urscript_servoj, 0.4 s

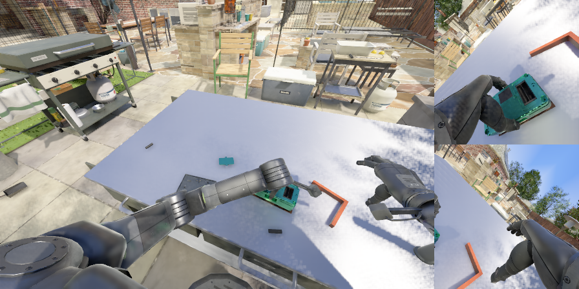R joints 27 60 -26 127 26 -56 39, 508 -269 187, 46 0 -89, 87 21 45, 96, tips 15 -13 123, 21 105 124, 4 106 125, -13 107 122, -28 105 102. L joints 43 5 -53 97 9 -91 47, 488 -39 58, 0 1 -100, -99 14 1, 79, tips 15 -1 124, 24 -95 125, 6 -95 125, -10 -43 56, -22 -42 51. Torso joints 268. Base. Head 22 40. Camera 101 29 603, 67 29 -69, 37 -93 -2
servoj([0.4738, 1.0428, -0.4541, 2.2081, 0.4471, -0.9803, 0.6831]) # right
rq_move(0) # right
set_thumb([0.015, -0.013, 0.123]) # right
set_index([0.021, 0.105, 0.124]) # right
set_middle([0.004, 0.106, 0.125]) # right
set_ring([-0.013, 0.107, 0.122]) # right
set_little([-0.028, 0.105, 0.102]) # right
servoj([0.7542, 0.0864, -0.9325, 1.6946, 0.1496, -1.5900, 0.8224]) # left
rq_move(45) # left
set_thumb([0.015, -0.001, 0.124]) # left
set_index([0.024, -0.095, 0.125]) # left
set_middle([0.006, -0.095, 0.125]) # left
set_ring([-0.010, -0.043, 0.056]) # left
set_little([-0.022, -0.042, 0.051]) # left
set_torso([0.268])
set_base([0.000, 0.000, 0.0000])
set_head([0.3838, 0.7019])

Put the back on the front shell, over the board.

set_thumb([0.015, -0.012, 0.122]) # right
set_little([-0.028, 0.104, 0.102]) # right
servoj([0.7542, 0.0855, -0.9328, 1.6939, 0.1490, -1.5902, 0.8220]) # left
rq_move(77) # left
set_thumb([0.015, 0.000, 0.124]) # left
set_index([0.024, -0.096, 0.125]) # left
set_middle([0.006, -0.096, 0.125]) # left
set_little([-0.021, -0.041, 0.051]) # left
set_base([0.000, 0.000, -0.0001])
